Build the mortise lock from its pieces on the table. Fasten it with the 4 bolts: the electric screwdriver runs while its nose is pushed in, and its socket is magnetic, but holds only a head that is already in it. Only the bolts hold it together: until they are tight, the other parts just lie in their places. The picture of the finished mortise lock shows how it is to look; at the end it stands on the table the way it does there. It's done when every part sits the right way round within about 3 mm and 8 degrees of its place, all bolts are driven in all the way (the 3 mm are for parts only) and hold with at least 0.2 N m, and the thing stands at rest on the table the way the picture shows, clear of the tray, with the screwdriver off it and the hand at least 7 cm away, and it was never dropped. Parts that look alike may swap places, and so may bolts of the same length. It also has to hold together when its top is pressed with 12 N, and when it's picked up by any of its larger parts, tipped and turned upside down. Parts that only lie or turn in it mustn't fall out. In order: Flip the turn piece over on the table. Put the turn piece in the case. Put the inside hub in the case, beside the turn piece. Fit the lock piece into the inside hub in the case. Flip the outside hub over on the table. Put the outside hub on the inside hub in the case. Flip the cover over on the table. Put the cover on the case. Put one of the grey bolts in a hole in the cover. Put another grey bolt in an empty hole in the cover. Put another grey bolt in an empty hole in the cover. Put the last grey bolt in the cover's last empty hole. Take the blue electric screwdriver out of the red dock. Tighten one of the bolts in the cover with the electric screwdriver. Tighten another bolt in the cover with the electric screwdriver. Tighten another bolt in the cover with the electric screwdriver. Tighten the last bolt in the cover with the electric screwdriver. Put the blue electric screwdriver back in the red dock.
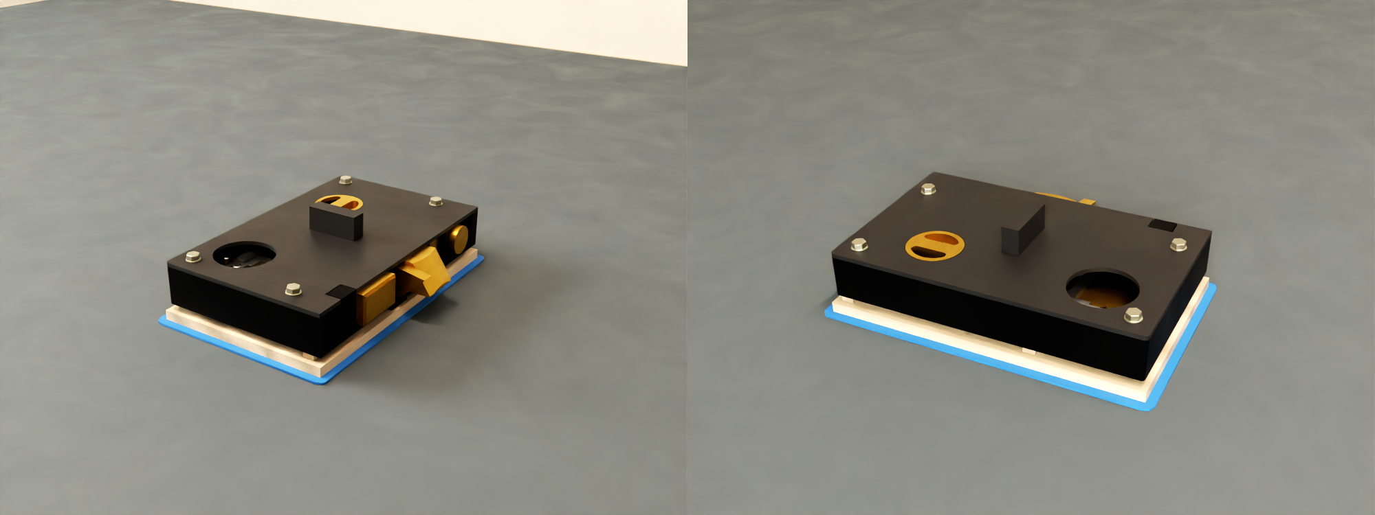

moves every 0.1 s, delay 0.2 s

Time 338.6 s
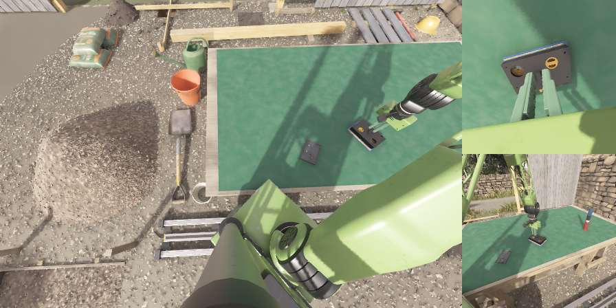C568 R670664343501600501445499584013e633498301

B458537489
B454540488
B450541487
B448542487
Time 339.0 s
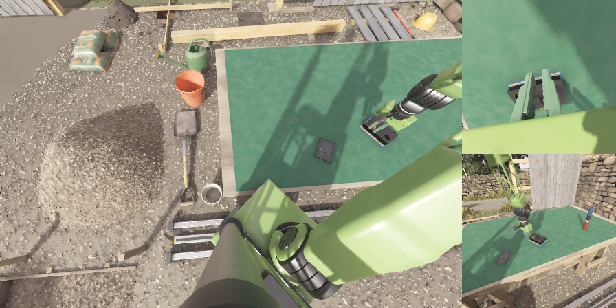C568 R670664343501600501445499584013e633498301

B447542487
B447541487
B447540486
B449538487
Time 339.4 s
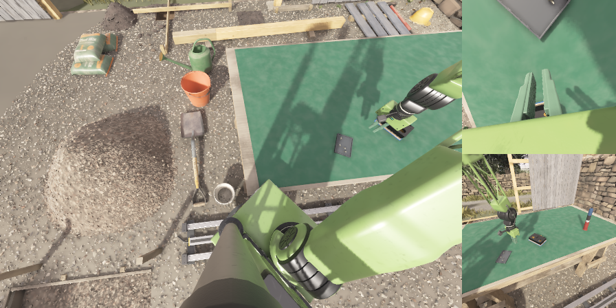C568 R670664343501600501445499584013e636498302

B452536488
B455532489
B459528490
B465525492
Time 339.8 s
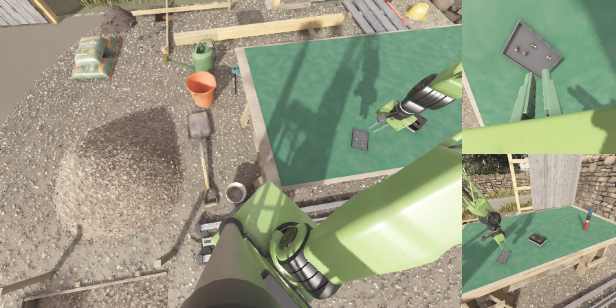C568 R670664343501600501445499584013e635498303

B471520493
B477515494
B484510496
B492505498
